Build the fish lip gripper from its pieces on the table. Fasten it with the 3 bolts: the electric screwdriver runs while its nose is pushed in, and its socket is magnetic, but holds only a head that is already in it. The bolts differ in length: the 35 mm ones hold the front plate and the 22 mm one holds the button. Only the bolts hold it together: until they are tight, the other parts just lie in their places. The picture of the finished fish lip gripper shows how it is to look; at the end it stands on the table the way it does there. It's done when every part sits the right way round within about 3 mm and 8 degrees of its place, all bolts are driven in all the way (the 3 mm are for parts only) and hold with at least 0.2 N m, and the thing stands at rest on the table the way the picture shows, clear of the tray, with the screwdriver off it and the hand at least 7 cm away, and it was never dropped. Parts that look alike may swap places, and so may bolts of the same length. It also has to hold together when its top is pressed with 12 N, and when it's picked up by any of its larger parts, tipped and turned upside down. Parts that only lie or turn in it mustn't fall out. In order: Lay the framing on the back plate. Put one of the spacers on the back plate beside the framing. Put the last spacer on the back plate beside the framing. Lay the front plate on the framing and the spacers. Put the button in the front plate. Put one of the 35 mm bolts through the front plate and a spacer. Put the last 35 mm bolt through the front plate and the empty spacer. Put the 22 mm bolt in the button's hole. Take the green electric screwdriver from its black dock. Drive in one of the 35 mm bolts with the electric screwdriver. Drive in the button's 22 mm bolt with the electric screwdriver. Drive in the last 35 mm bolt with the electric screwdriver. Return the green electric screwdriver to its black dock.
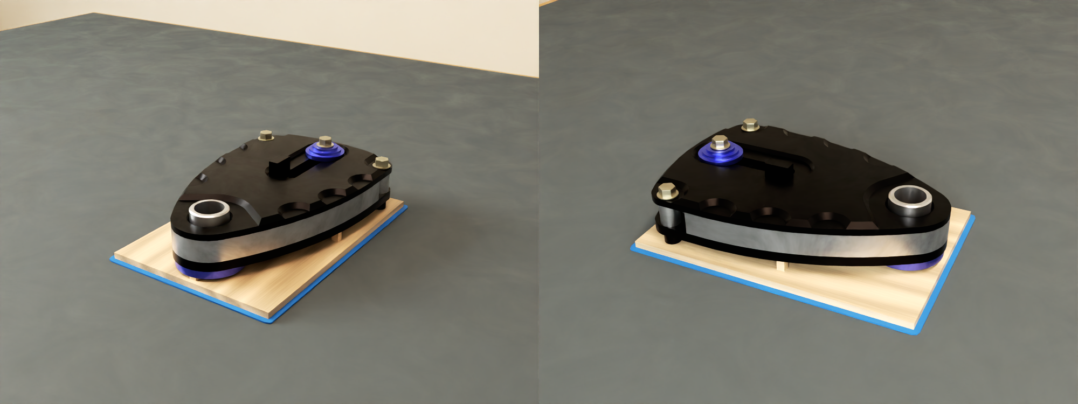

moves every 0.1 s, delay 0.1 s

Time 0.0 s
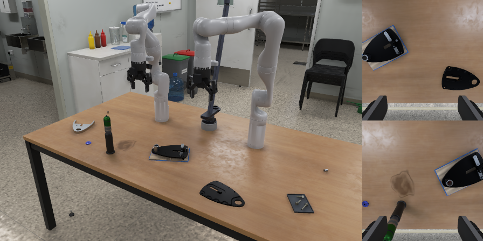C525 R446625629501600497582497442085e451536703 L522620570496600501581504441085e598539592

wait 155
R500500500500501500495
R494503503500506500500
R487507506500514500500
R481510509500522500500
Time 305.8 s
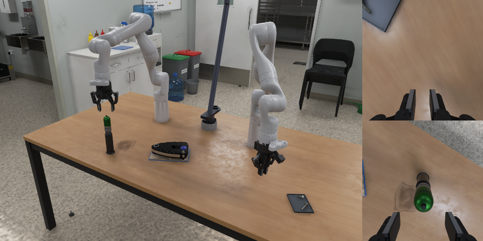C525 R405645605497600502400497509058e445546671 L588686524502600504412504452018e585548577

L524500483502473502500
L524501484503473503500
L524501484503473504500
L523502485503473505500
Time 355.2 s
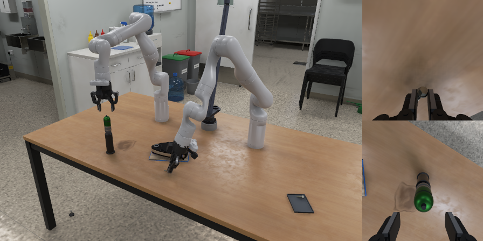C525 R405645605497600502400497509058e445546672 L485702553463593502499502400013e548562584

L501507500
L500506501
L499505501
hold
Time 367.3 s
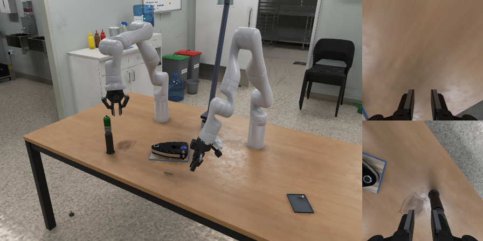C525 R426642584494599510404497472022e449556653 L514693545462592504493501400022e572552577

R543516469504480502500 L551497484500503501500
R542519472504481503500 L550497482501503501500
R543522474504481503500 L549498484501503500500
R543523475503481503500 L549498483500503500500
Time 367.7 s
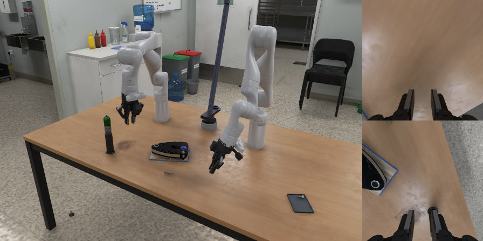C525 R445648572487598513417496445022e457567640 L536692537461592506488501401022e586551572

R540526476503482503500 L550498483500503501500
R542528478502482503500 L550497483501503501500
R542531482502483503500 L551498484501503500500
R541533485502484503500 L551499484500503500500e528505491
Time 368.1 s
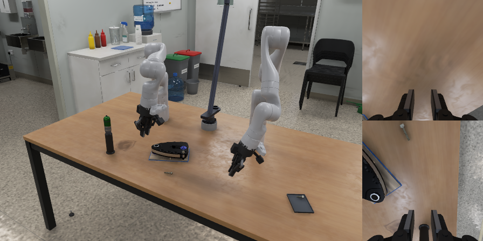C525 R463659562479597513435496424022e469579629 L557690530460591508484501401022e598551569

R538536488502485504500 L551499484500503501500
R537539491501486503500 L550498483501503501500
R535540492500487503500 L549497483501503500500
R531538493500489502500 L550498484501503500500
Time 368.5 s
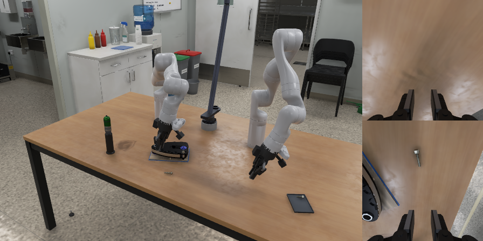C525 R480674557472595511454496411022e481590624 L578689523460591510479501402022e610553565

R526534495501491502500 L550498485500503501500
R517529497500494501500 L550498485500503501500
R510527498 L549499485500503501500
R504520499500499500500 L548499484500503501500
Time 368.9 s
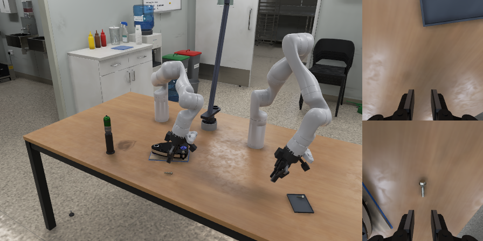C525 R490687556468594508466496406022e490599621 L597688517460591511475501403022e620557561

R501509500 L550499485501503500500
L546501486501503500500
R500499500 L539505488
L527511491500502501500
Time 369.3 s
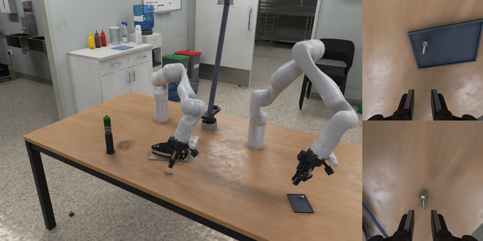C525 R492694556468594507467496406022e491602620 L620687510460590514470501405022e630563556

L516515494
L506515498
L502508499
hold
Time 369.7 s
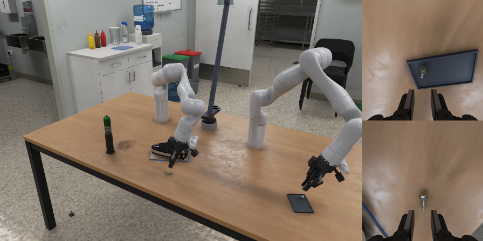C525 R492694556468594507467496406022e490602620 L628693507459590515468501405022e636570552

hold
hold
hold
hold
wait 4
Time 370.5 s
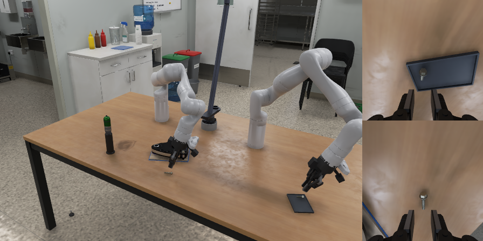C525 R492694556468594507467496406022e490602620 L629693507459590515469501405022e636570552

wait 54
R500503500
R499513500
R498523500
R498523500
R499516499
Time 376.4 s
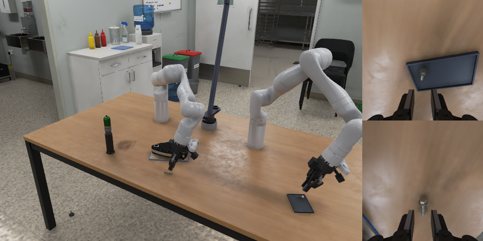C525 R492699556468594508467497406022e490604619 L629693507459590515469501405022e635570552

R500511500
R500511501
hold
R500501499
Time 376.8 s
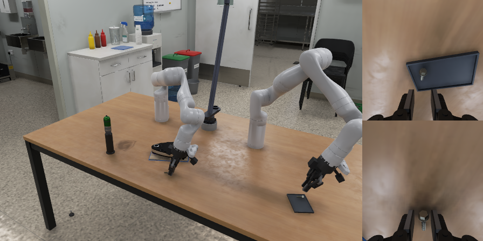C525 R491705556468594508467496406022e491606619 L629693507459590515469501405022e635570552

hold
R499501501500500500488
hold
hold
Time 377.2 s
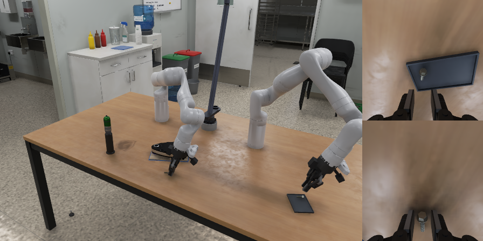C525 R491705555468594507467496406022e491606619 L629693507459590515469501405022e636570552

hold
R500501500
hold
R500501500500500500496
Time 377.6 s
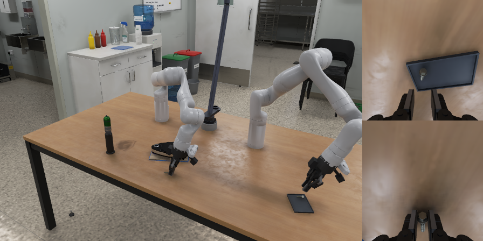C525 R491705555468594507467496406014e490606619 L629693507459590515469501405022e636570552

hold
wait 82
R500494501
R501479503500500498500
R502465508500500493500
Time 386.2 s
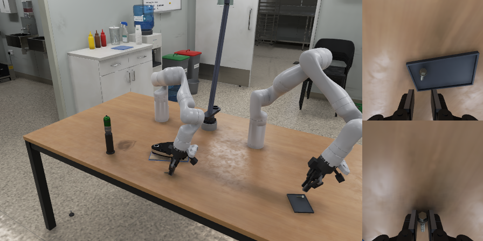C525 R491705556468594507467496406014e490606619 L629693507459590515469501405022e635570552

R504462518500501485500
R506469529502501479500
R510473535502501475500e450447525
R513476538502501471500 L500500500
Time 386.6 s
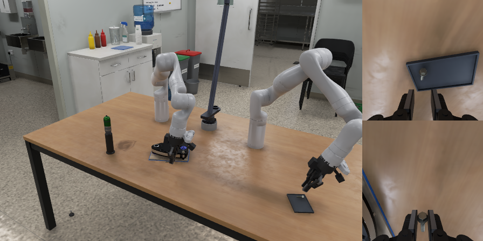C525 R492691563486599508466503406014e479587625 L629693507459590515469501405022e636570552

R513482540502502470500
R512485541502502469500
R512487541502502469500
R510490540502502469500
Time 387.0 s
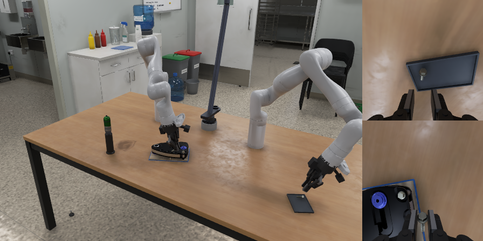C525 R497681579526596509469517407014e455571637 L629693507459590515469501405022e636570552

R510493540502501469500
R510496539502501469500
R510500539503501469500e433533509
R510502536503501470500
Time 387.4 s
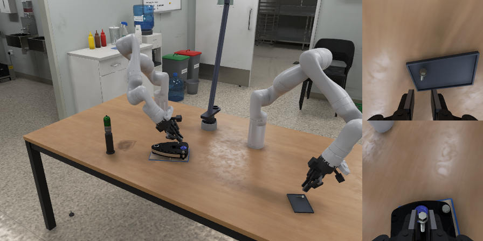C525 R500678596564576510478531407014e428573644 L629693507459590515469501405022e636570552

R508506531502501474500
R506510524501501480500
R504514516501501487500
R502516509501501493500
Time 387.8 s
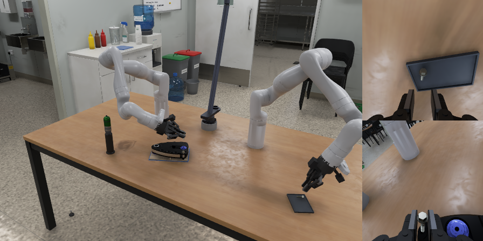C525 R502680609587549510489539408014e405591647 L629693507459590515469501405022e636570552

R500511503
hold
hold
hold
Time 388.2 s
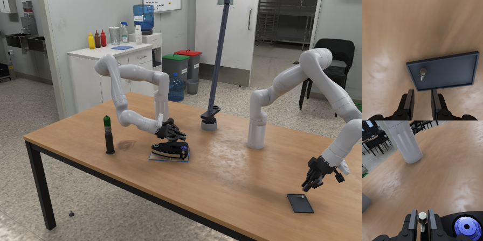C525 R502684612590543510491540409014e400599646 L629693507459590515469501405022e635570552

hold
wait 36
R500502500
R500504501
R501505501500500499500
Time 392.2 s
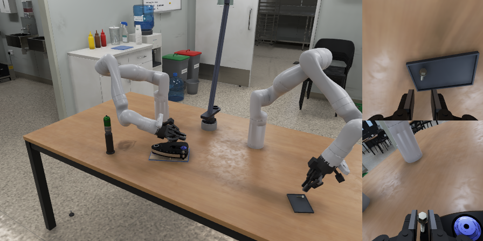C525 R502685612590543510491540409014e400598646 L629693507459590515469501405022e636570552

R501504501
R500503500
R500503500
R500503501
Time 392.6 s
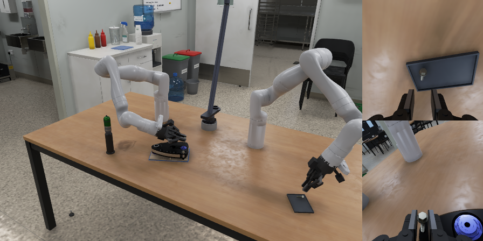C525 R503686612590542510491540409014e400601645 L629693507459590515469501405022e636570552

R500502501
hold
R500502501
hold
hold
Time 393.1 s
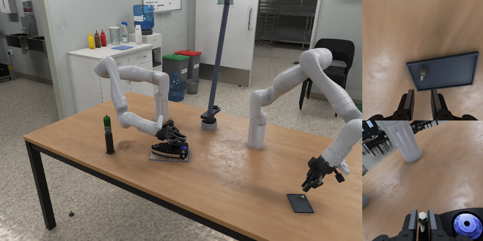C525 R502687612590542510491540409014e399601645 L629693507459590515469501405022e636570552

hold
hold
hold
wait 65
R501500502496500501500
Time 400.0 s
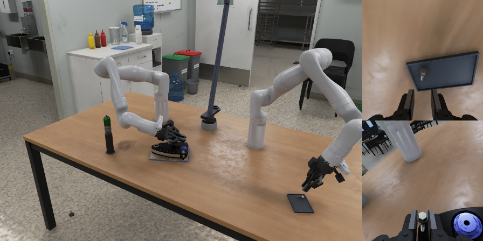C525 R502687612590542510491540409014e399601645 L629693507459590515469501405022e636570552

R501499504490500501500
R501498505486500501500
R501498505486500500500
R501498504486499500500
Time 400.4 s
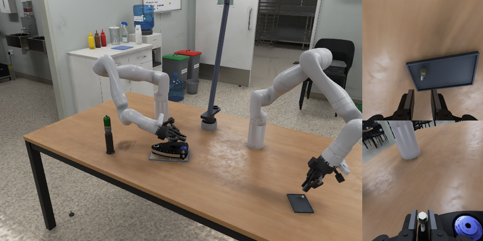C525 R503687614589545503490525404014e396600649 L629693507459590515469501405022e636570552

R501499504487499500500
R501499504488500500500
R501500503490500500500
R501501502494500500500
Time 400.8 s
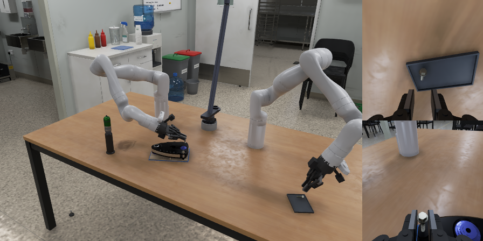C525 R503687616589545494490506401014e390601655 L629693507459590515469501405022e636570552

R500502500
R500502500
R500503500
hold
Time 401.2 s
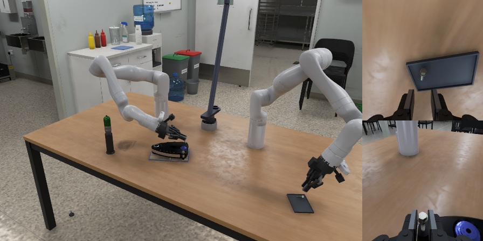C525 R503688617589545493490503401014e388603657 L629693507459590515469501405022e636570552

hold
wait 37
R500502500
R500504500
R500506500
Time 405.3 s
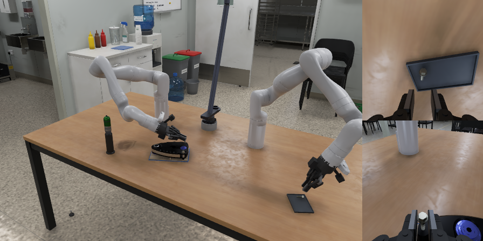C525 R503689617589545493490503401014e388604657 L629693507459590515469501405022e636570552

R500507500
R500505500
R500502500500500500514
R500500500500500500510
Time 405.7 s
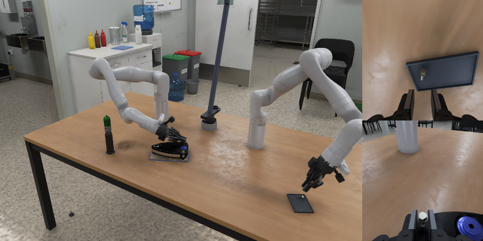C525 R503691617589545493490503401014e388606656 L629693507459590515469501405022e635570552

hold
hold
hold
hold
